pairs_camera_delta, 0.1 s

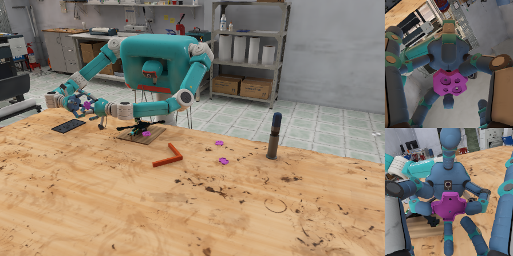R -481 -102 1250, 93 16 -34, -20 98 -9, 51, tips 0 -32 113, 91 0 113, 0 32 113, -95 0 110. L -492 -104 1254, -93 -14 33, -34 59 -73, 37, tips 0 25 111, 76 0 122, 0 -26 111, -75 0 122. Base. Camera 635, 0 -90 -44

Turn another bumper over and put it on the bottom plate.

R: position x=-2 y=-1 z=+1 grip=+1 thumb thumb_x=+0 thumb_y=+0 thumb_z=+0 index index_x=+7 index_y=+0 index_z=-6 middle middle_x=+0 middle_y=+0 middle_z=+0 ring ring_x=-2 ring_y=+0 ring_z=-2 | L: position x=+0 y=+0 z=+0 grip=-15 thumb thumb_x=+0 thumb_y=-4 thumb_z=-2 index index_x=+0 index_y=+0 index_z=+0 middle middle_x=+0 middle_y=+6 middle_z=-3 ring ring_x=+0 ring_y=+0 ring_z=+0
